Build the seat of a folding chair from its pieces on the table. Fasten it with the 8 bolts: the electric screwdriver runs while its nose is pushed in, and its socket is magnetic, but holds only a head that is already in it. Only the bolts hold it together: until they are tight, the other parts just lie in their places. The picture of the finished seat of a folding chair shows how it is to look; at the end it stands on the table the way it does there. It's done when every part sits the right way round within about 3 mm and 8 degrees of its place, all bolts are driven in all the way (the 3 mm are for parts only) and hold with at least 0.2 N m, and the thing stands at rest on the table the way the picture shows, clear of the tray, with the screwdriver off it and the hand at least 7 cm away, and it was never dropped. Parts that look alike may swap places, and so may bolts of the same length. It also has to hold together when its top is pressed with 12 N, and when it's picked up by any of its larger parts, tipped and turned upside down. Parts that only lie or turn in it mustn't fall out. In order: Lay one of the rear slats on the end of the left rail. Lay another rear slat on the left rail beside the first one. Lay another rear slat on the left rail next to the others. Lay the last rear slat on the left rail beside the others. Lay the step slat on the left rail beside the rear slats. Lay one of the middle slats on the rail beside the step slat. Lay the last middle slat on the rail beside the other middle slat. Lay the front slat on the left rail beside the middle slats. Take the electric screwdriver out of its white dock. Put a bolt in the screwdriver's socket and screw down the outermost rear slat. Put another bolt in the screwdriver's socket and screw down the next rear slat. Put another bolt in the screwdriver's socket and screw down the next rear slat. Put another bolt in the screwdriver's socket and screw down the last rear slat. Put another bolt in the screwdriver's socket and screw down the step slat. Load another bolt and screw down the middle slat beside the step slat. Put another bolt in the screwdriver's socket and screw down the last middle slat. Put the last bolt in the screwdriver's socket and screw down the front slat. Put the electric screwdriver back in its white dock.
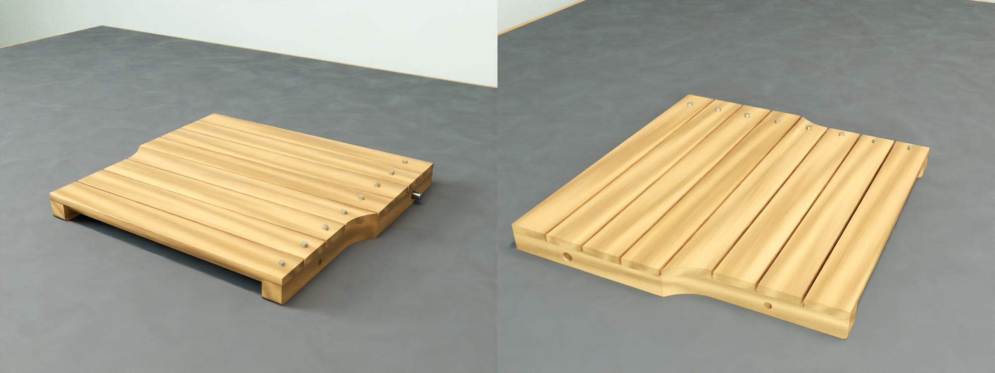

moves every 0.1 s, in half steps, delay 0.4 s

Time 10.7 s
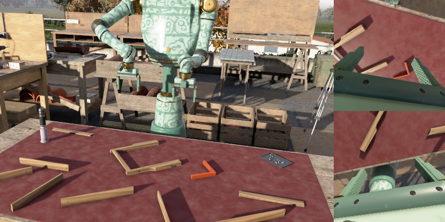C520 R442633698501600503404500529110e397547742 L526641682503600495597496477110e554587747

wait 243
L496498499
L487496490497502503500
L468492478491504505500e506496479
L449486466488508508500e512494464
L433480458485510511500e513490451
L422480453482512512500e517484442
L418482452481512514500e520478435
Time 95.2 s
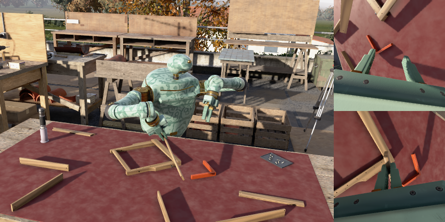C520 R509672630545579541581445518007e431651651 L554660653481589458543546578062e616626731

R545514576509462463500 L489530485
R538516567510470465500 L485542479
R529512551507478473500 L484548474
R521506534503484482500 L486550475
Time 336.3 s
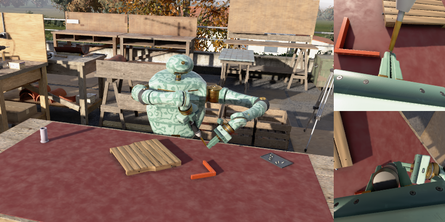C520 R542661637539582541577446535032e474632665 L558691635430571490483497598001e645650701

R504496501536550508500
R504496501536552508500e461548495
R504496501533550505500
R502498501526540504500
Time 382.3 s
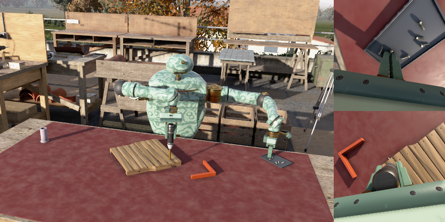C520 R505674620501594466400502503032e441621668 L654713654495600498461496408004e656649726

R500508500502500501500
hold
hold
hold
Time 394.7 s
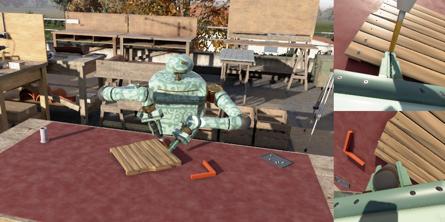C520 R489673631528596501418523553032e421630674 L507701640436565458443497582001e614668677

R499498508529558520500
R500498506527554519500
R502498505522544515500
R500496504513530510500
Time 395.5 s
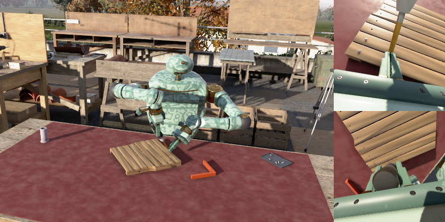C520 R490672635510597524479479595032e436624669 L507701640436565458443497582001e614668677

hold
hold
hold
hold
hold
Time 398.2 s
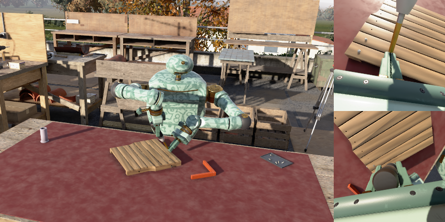C520 R490672635509596525483477596032e437624669 L507700640436564458443497582001e614668677

hold
hold
hold
hold
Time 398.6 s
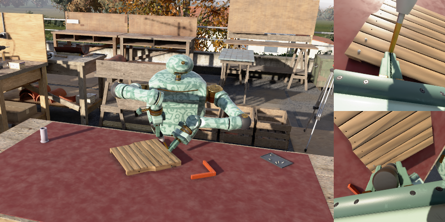C520 R490672635509596525483477596032e437624669 L507700640436564458443497582001e614668677

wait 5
L499500502500500500515
L499500502500500500511
hold
hold
hold
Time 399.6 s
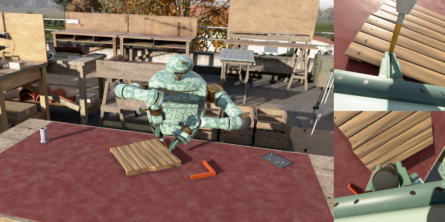C520 R490672635509596525483477596032e437624669 L507700640436564458443497582015e614668677

L505494504
L510488508
R500496500497498501500 L519484512504496501500
R501494496495496502500 L530482516509492504497
R507490488487490510500 L543484517519484507506
R513484477480482518500 L554488515530474512500
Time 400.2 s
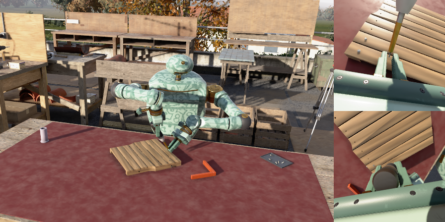C520 R490672635510596525483477596032e437624669 L508700641436565458443497582012e615667677

R520476467472476526500 L565494511538464518500
R524470458465470533500 L569500506544458520500
R523472460465468533500 L569504506546454519500
R521480465471472529500 L566502507546452519500
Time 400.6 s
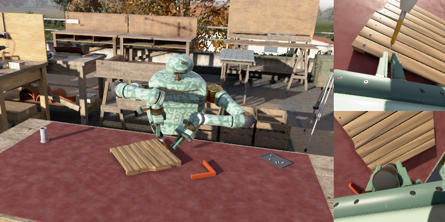C520 R491671632501599517476484596032e441621669 L517697644437567459434482573008e623665681

R514494476479480520500 L567502505546452519500
R510504487487488512500 L569500504545450516500
R505506493493494506500 L568500504545450516500
R500504500 L566500503543448515500
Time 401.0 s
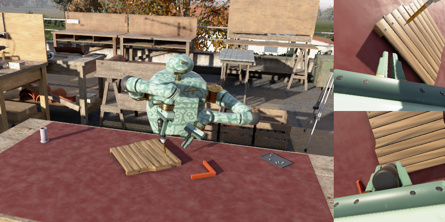C520 R495666622476597490457499590032e455613670 L533698645441571462420452535008e634663689

L566500503542446515500
R499498502 L566500507542446515500
L568500508540446514500
L569500504538444513500
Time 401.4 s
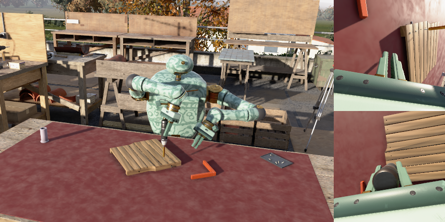C520 R497667620471594483452502588032e457613670 L547699646444575464422438491008e642659698

L569502504538444513500
L567502505537444511500
L565502505535442510500
L568502504535440510500
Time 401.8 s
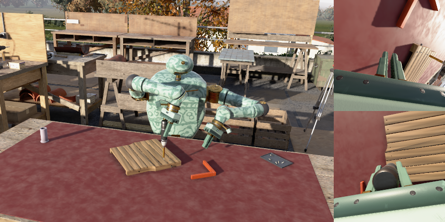C520 R496668620472594483452502588032e457613670 L563700648450580466444440443008e648655707

L568502504533440509500
L568500504532440506500
L569502504532438506500
L571504505530438506500
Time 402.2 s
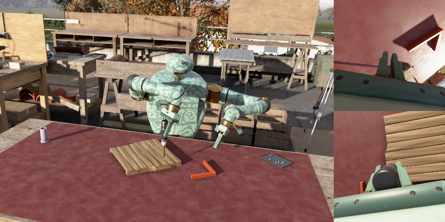C520 R496668620472594483452502588032e457613670 L579701651458585468488460409008e652652715

L569504504528438505500
L567502505526438504500
L567502505524436503500
L569502506524434503500
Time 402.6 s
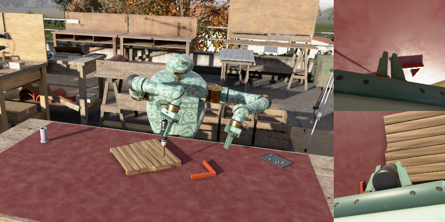C520 R496668620472594483452502588032e457613670 L594701653467590472535484408008e655650721

L571502507525434502500
L571500507523436501500
L569498506520434499500
L569498504520434499500
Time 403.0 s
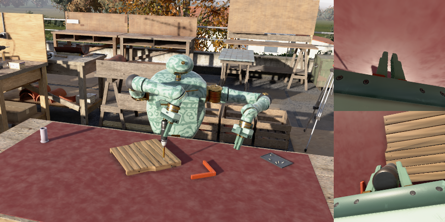C520 R496668620472594483452502588032e457613670 L607702654476594475571500429008e656649726

L569500506519434497500
L568500508517432496500
L570500509515432495500
L571498507515432495500
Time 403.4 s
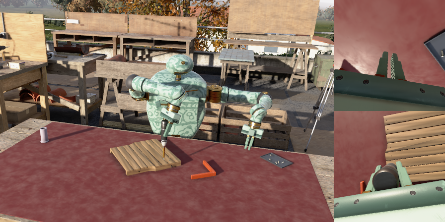C520 R496668620472594483452502588032e457613670 L623702655486598483597510479008e657648729

L569500506513432494500
L568500504512432492500
L562504506510438491500
L556510505507444492500e500494496
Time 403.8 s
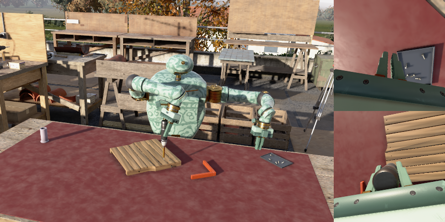C520 R496668620472594483452502588032e457613670 L638702656496599491594507532008e657648730

L543518505507456494500
L529522503504472495500
L516522504501486496500
L506516502
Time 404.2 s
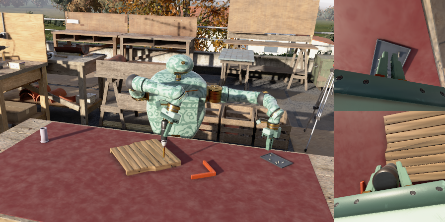C520 R496668620472594483452502588032e457613670 L650703656503600498573499569008e657647729

L499508502498498499500
L499502502
hold
hold
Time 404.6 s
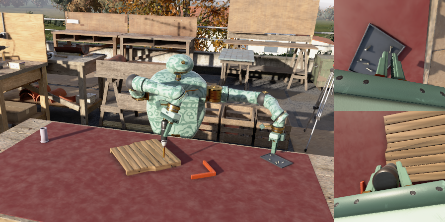C520 R496668620472594483452502588032e457613670 L655707656506600502558495581008e657648728

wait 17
L499500502
R499500502 L499502502
R498504499 L497506501
R498508499 L497512501
R499510502 L500516500
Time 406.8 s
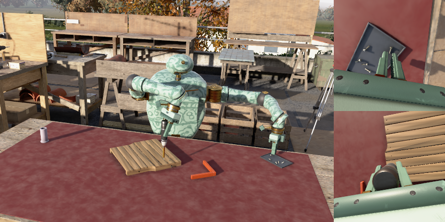C520 R496668620472594483452502588032e457613670 L655708656506600501558496582008e657648729

R499508502 L500514500
R499506502 L499508502
hold
R499500502 L499500502
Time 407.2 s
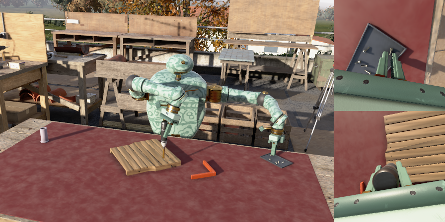C520 R496670620472594483452502588032e457614669 L655711656506600501558496582008e657648728

hold
hold
hold
hold
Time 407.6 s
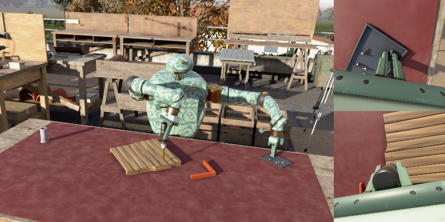C520 R496672620472594483452502588032e456615669 L655713656506600501558496582008e657649728

hold
hold
hold
hold
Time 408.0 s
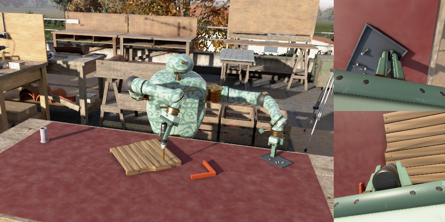C520 R496672620472594483452502588032e456615669 L655713656506600501558496582008e657649728

hold
hold
hold
hold
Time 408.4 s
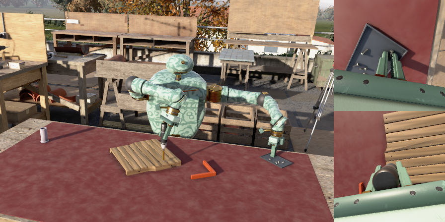C520 R496672620472594483452502588032e456615669 L655713656506600501558496582008e657649728

hold
hold
R501498503 L499498502500500500503
R502500501 L499498502500500500503
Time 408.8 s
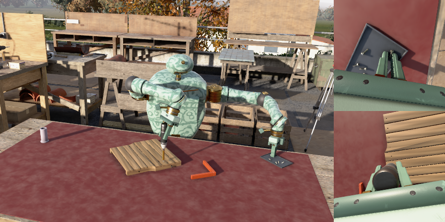C520 R496672620472594483452502588032e456615669 L655713656506600501558496582008e657649728

R502504501 L499500502500500500495
R500508500 L500502500
R499510502 L502502501
R499510502 L501502503
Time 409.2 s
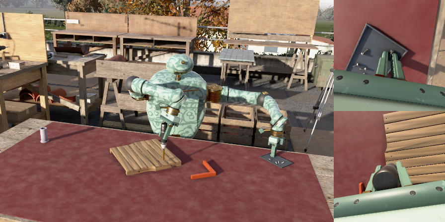C520 R496672620472594483452502588032e457615669 L655713656506600501558496582011e657649728

R499512502
R499510502
hold
L500502500500500500495
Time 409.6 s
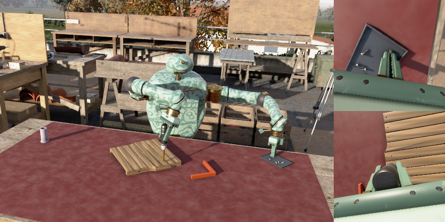C520 R496674620471594483452502588032e456616668 L655713656506600501558496582003e656649728

hold
hold
hold
hold
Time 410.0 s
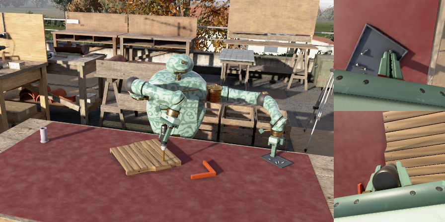C520 R496674620471594482452502588032e456616668 L655713656505600501557496582002e657649728

R500506500
hold
hold
hold
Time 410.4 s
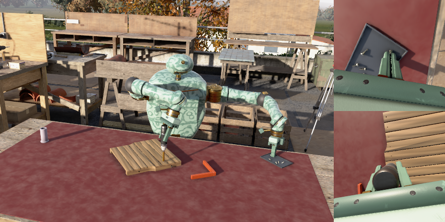C520 R496674620471594482452502588032e456616668 L655713656505600501557496582001e657649728

hold
hold
hold
hold
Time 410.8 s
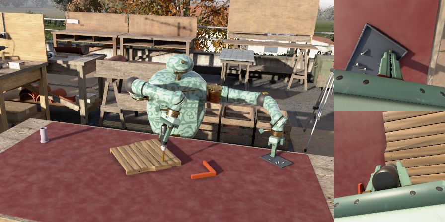C520 R496674620471594482452502588032e456617668 L655713656505600501557496582001e657649728

hold
hold
hold
hold
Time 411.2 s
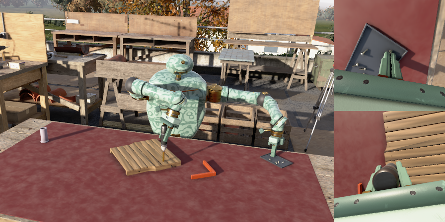C520 R496674620471594482452502588032e456617668 L655713656505600501557496582001e657649728

hold
R500506500 L499496502
L501484503
R499508502 L496468500500506500500
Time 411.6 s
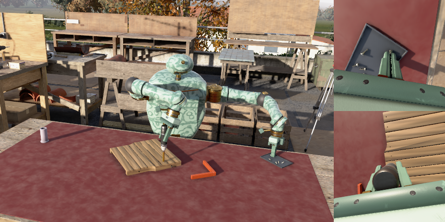C520 R496674620471594482452502588032e456617668 L655713656505600501558496582001e657649728

R499508502 L484458498499514502500
R497510501 L467464495496528505500
L450478495495548507500
R500508500 L436488493493562508500
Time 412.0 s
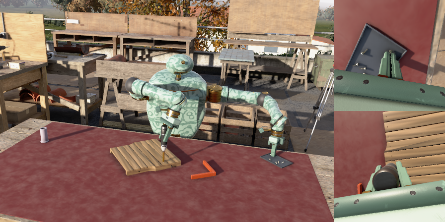C520 R496675620471594483452502588032e456617668 L655711656506600501558496581001e657648729

R500508500 L428494492491566507500
L426498492489568506500
L428498492486570507500
L427498494484570507500
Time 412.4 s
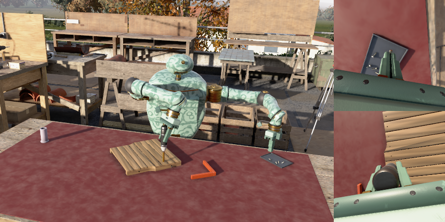C520 R496675620471594482452502588032e456617668 L647704656502600497579501562001e657647729

L427498494483570504500
R497508501 L427500494481568503500
L427498494480570503500e498496488
L427496494480570501500
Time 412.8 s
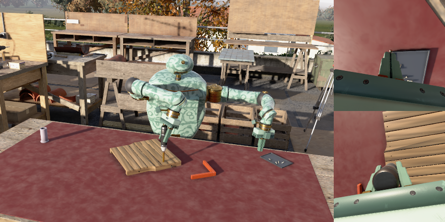C520 R496675620471594482452502588032e456617668 L631703655493599488599508513001e657648728

L430494491478568500500
L428498492477566499500
L425500493475566498500
L424500495474566496500
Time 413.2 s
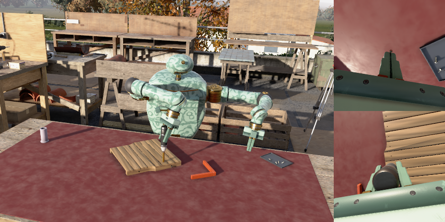C520 R496676620472594482452502588032e456617668 L616703654483597480591507459001e656648726

L426498496474566496500
L426496496472566495500
L425498493470564494500
R500508500 L423496493468564494500
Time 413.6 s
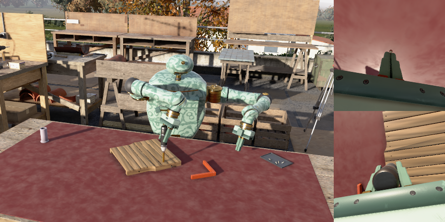C520 R496676620472594482452502588032e456617668 L599704652472592474554492416001e655650721

L425496493468564494500
L427494494467562491500
L425496498465560490500e482508465
L427498499463560489500
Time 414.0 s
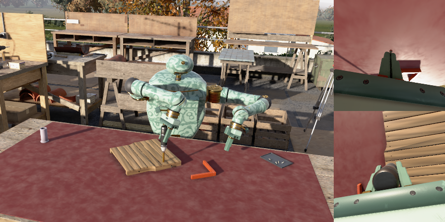C520 R496676620472594482452502588032e456617668 L585703650463588470513473405001e652652714

L428498497461560489500
L427498494461558489500
L427496494460558488500
L427494494458558485500
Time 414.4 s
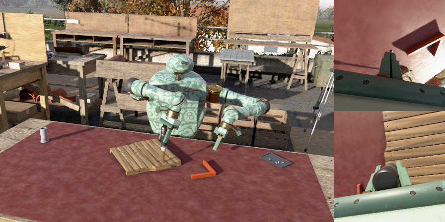C520 R496676620471594482452502588032e456617668 L569703648455583468466451420001e648655706

L425494493457556485500
L425496493457554485500
L429498495457554485500
L431498496455552484500
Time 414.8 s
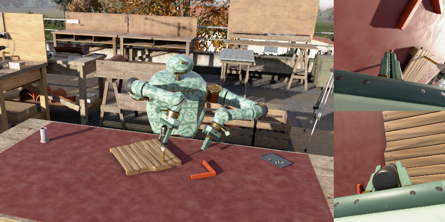C520 R496676620471594482452502588032e456617668 L553702645448578466432438461001e641660697

L429498493453550483500
L428496490452550481500
L428496490450548480500
L430496491452546481500
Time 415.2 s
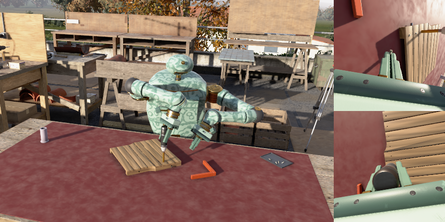C520 R496676620471594482452502588032e456617668 L536700643442573464419443513001e632664688

L433498495454544481500
L443504496459536484500
L460512497470524488500
L479518498483514493500
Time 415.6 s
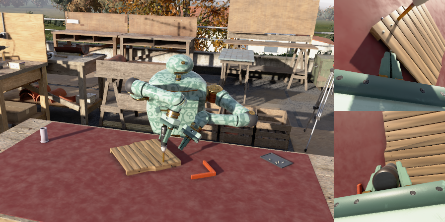C520 R496676620471594482452502588032e456617668 L519699641439568460426469560001e621666680

L492522499
L498518499500502500500
L500512500
L502508501
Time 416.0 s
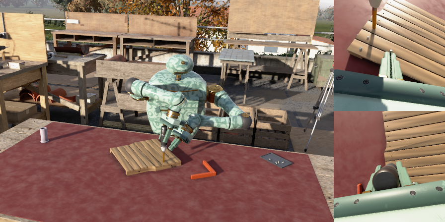C520 R496676620471594482452502588032e456617668 L507700640436565458442496581001e614669677

L502506501
L502506501
hold
hold
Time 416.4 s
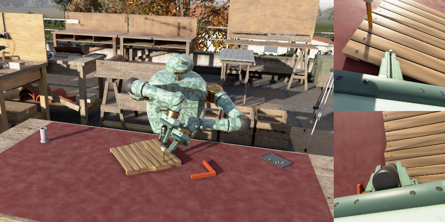C520 R496676620471594482452502588032e456617668 L506703640436564458443497582001e614670677

hold
hold
hold
hold
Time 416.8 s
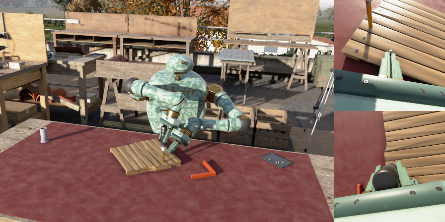C520 R496676620471594482452502588032e456617668 L507703640436564458443497582001e614671678

R498504499
R500498500
R500488500
R498478499
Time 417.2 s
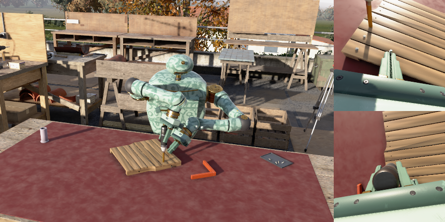C520 R496676620471594482452502588032e456617668 L507703641436564458443497582001e614671678

R494464504504504495500
R489458511508510490500 L500504500
R482466519516518483500 L501500498
R474474528526526474500 L501494498
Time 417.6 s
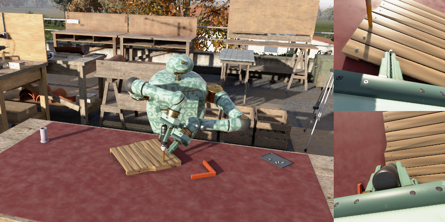C520 R496673619472594483452502588032e456616668 L507703641436564458443497582001e614671678

R468480537532530468500 L500490500
R466486540537532467500e440526499 L499486502
R472494536533528472500 L499488502e500488496
R482502527525522480500 L502492501
